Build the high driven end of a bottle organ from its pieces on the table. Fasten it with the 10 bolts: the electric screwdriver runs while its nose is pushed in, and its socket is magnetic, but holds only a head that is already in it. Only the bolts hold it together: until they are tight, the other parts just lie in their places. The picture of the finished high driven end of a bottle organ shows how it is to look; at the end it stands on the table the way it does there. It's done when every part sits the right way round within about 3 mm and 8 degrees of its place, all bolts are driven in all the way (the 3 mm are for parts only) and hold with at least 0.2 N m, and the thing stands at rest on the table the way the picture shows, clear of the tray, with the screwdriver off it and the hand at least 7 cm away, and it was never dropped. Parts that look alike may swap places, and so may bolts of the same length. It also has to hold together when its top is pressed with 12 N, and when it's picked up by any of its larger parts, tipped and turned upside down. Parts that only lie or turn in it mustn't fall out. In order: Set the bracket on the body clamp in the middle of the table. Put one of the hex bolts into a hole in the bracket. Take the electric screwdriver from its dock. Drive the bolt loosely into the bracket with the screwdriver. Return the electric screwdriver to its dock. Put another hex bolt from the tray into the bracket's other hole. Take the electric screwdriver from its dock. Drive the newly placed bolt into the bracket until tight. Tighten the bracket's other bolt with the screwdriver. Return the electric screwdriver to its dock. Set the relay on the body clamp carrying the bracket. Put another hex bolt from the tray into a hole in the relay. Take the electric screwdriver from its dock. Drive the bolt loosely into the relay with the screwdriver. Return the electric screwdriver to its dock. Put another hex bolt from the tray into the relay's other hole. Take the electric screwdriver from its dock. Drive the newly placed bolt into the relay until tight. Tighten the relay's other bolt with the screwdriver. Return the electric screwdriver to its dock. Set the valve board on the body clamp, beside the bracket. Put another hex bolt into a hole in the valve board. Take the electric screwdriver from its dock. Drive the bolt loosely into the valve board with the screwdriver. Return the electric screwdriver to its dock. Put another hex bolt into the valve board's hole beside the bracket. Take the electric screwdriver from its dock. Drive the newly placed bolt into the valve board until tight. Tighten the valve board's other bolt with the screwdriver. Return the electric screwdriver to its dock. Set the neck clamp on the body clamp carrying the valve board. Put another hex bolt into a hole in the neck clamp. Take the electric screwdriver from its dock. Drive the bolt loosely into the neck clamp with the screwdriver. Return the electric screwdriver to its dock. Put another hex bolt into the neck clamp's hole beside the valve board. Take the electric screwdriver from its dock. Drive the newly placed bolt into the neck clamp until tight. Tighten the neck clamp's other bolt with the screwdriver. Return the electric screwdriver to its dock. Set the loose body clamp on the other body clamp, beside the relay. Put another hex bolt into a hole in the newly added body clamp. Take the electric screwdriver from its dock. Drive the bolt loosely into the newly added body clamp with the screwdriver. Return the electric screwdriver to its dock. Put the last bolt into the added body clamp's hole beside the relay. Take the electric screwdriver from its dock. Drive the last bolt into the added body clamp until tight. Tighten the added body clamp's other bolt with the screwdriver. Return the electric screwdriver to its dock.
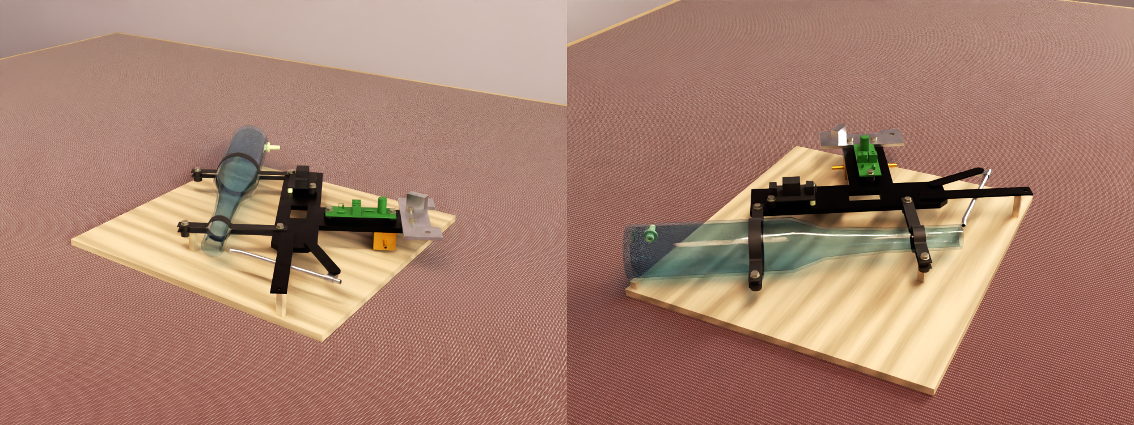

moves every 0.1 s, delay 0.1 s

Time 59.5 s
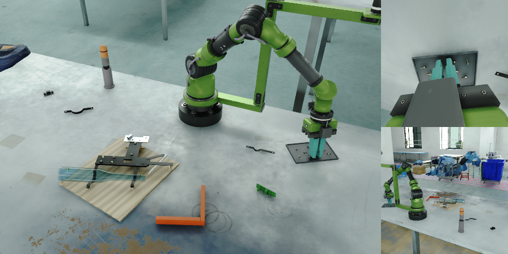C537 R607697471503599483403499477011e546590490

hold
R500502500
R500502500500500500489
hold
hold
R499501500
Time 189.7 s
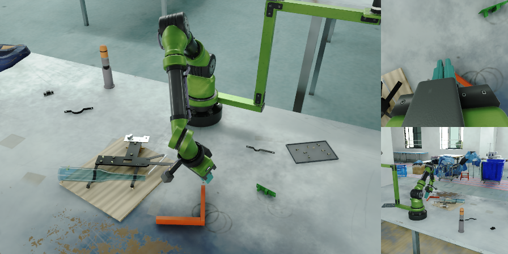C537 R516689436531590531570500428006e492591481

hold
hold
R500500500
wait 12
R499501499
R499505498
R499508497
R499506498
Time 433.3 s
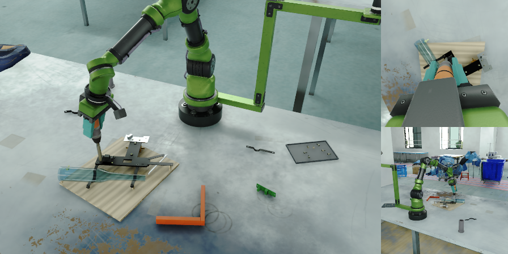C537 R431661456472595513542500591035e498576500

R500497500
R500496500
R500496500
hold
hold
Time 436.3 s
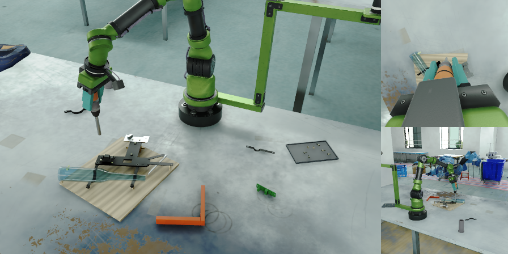C537 R427649477472595513542500591035e502570515

R492493549500501499500
R493492548
R494491547501501500500
R496492548
R498494549500501500500
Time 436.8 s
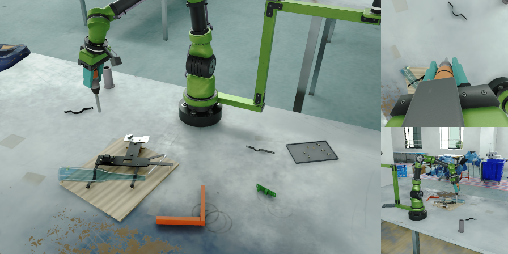C537 R422645503472595513543500590035e505567529

R497495551
R494495551500501500500
R494495551
R494495551501501500500
R494495551
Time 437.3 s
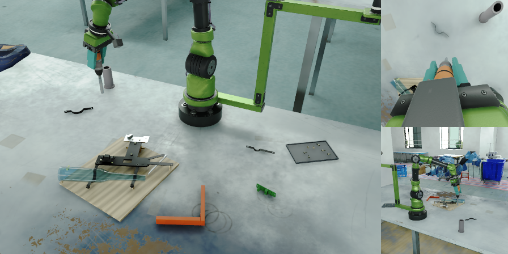C537 R419642528473595513544500590035e508567538

R494496550500501500500
R494496550
R493497550500501500500
R493498550501501500500
R493500550501501500500
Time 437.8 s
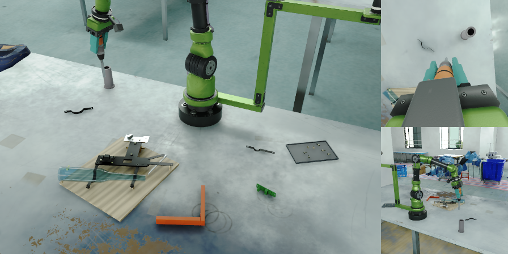C537 R415640557473595513546501589035e505567535

R493501548
R493502544
R493502539
R493502532
R495501523500501500500
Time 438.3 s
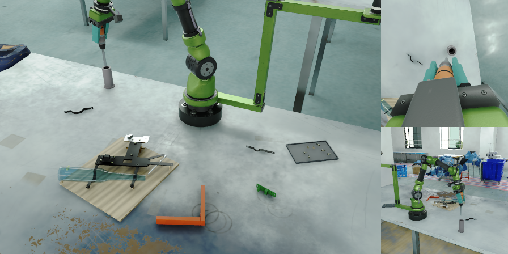C537 R411641582473595514547500588035e487571529

R497501513
R499500506
hold
hold
hold
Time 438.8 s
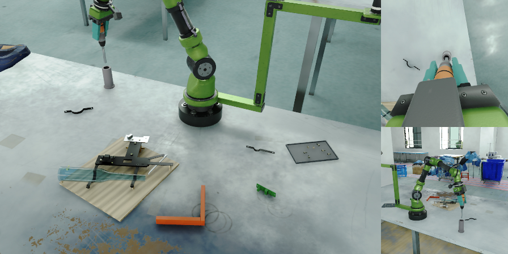C537 R409642589473595514547500588035e482573530

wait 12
R500501500
R499507499
R499514499
R499521499
R500526500
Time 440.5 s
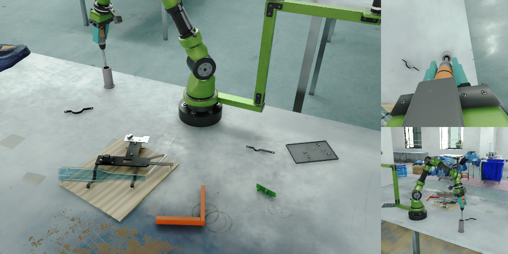C537 R409646589473595514548500588035e481573530

R501530499
R502531499
R501528499
R500523500
R500517500
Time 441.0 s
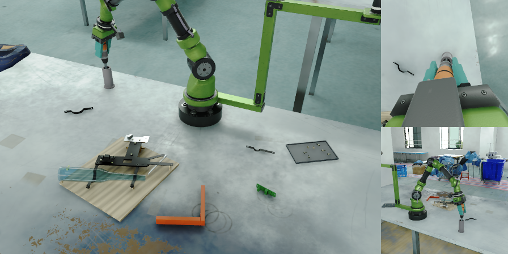C537 R409661588473595514548501588035e476576530

R501513500
R501510501
R500509500500500500521
R500505500
hold
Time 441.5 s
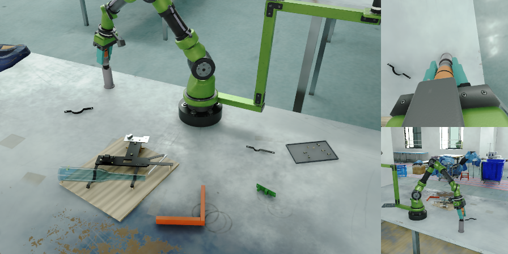C537 R409668588473595514548500588035e472577531

hold
hold
hold
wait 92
R500499500500500500504
R502491499
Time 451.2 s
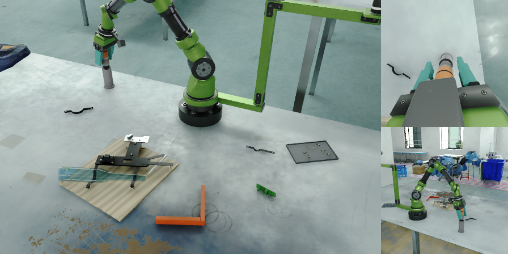C537 R409669588473595514547500588056e472577531

R504481497500500500503
R507472496
R509467495
R509464494
R508462493500500500489
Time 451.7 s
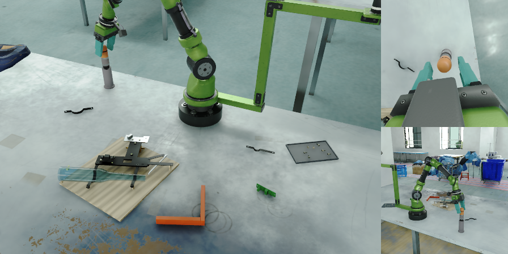C537 R413656586473595514547500588059e480573530

R505457495
R501455496500499499497
R493468484500497499500
R486487467500494498500
R482498456499492498500
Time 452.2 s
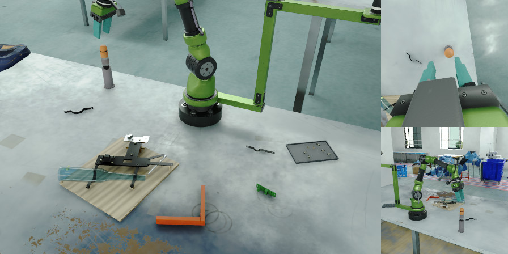C537 R413636580474596513545500589046e492569530

R481501452499491498496e497502488
R482502451500490498500
R484503450500490498500
R489502448499491498500
R493501446499491498497
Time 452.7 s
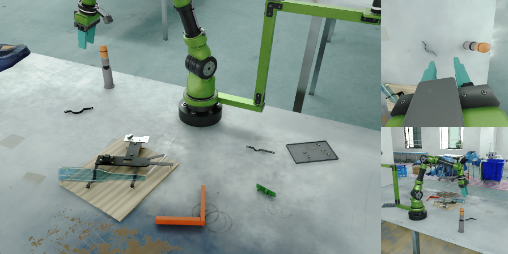C537 R404637554476597509529499596042e491570525

R496502446499491498500
R498504446499490498500
R500504447499490499500
R503504448499491499496
R505505448499491499500
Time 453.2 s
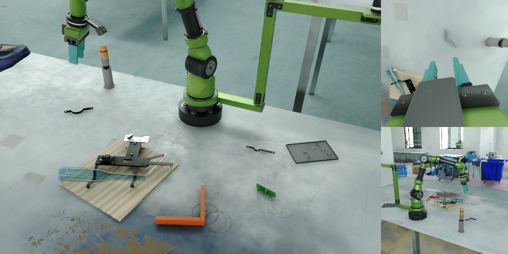C537 R403638525477597503512499599035e493570520

R506506449499491499500
R509506449499491499500
R513506448499491499497
R517505448499490499507
R520505448498490499500
